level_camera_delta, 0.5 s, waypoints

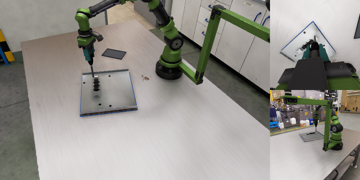R -241 588 914, 0 100 0, 33 0 94, 30. Camera 752, 0 67 74, 100 0 0

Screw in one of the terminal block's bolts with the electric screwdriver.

R500510500500500500470
